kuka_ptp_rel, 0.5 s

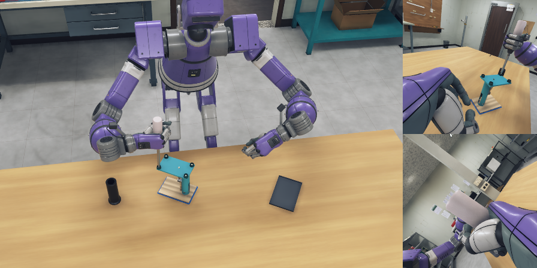R joints 67 38 -13 84 135 -93 24, 446 -157 315, -74 67 1, 67 74 2, 0, tips 35 64 103, 20 37 69, 6 36 68, -9 33 63. L joints 69 44 -26 95 105 -76 1, 490 119 192, -43 -59 -69, -76 65 -9, 2, tips 18 -34 106, 18 -59 108, 6 -43 74, -10 -40 66. Torso joints 379. Base. Camera 1502 -246 1362, -68 13 -72, 17 99 3

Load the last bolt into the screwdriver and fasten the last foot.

R: PTP_REL {A1 -0.11, A2 0.06, A3 0.10, A4 0.35, A5 0.04, A6 0.15, A7 0.20}
R: SET_middle({middle_x -1.4, middle_y 0.2, middle_z -0.7})
L: PTP_REL {A1 -0.01, A2 0.02, A3 0.01, A4 0.05, A5 0.00, A6 0.01, A7 0.03}
L: GRIP(2.5)
